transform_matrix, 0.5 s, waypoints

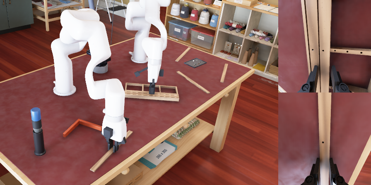R 613 -494 26, 0 0 -100, 98 21 0, 20. L 434 -2 45, 15 -19 -97, -62 75 -24, 30. Camera 1329 -1255 915, -53 68 -51, 76 65 8
right matrix: -0.206 0.979 0.002 0.613 0.979 0.206 0.000 -0.494 0.000 0.002 -1.000 0.026; gripper: 0.020
left matrix: -0.771 -0.619 0.151 0.434 -0.637 0.747 -0.189 -0.002 0.004 -0.242 -0.970 0.045; gripper: 0.030

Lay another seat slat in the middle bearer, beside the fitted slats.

right matrix: -0.257 0.966 -0.007 0.612 0.966 0.257 -0.004 -0.480 -0.002 -0.007 -1.000 0.054; gripper: 0.015
left matrix: -0.719 -0.677 0.160 0.437 -0.695 0.698 -0.169 0.010 0.003 -0.233 -0.972 0.071; gripper: 0.034
